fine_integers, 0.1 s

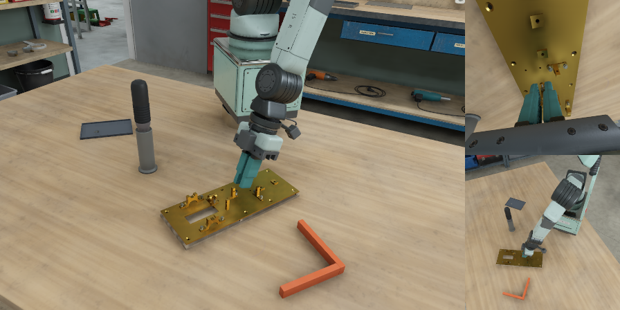R 168 386 52, 33 13 -93, -33 94 1, 10. Camera 400 960 506, -28 -80 -53, -95 31 4
16803,38583,5234,-4632,27424,1027,1005

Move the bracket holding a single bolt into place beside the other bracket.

16965,38590,6650,-6381,27464,1241,1705
